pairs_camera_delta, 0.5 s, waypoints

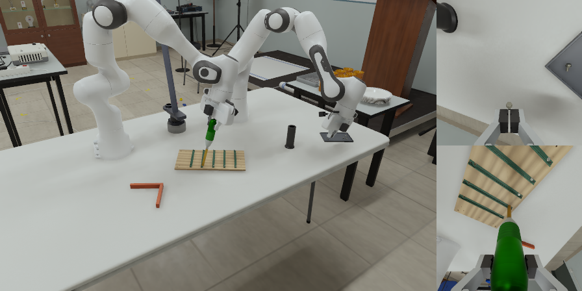R -23 -86 1337, -26 91 33, 55 42 -72, 36. L 545 -51 1543, -33 86 40, 75 -2 66, 2. Camera 786, 0 -87 -49

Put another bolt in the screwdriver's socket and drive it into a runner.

R: position x=+40 y=-19 z=+14 rotation rx=-5.0 ry=-4.5 rz=+7.7 grip=-36 | L: position x=-77 y=+34 z=-91 rotation rx=+5.7 ry=-28.4 rz=+12.7 grip=+2
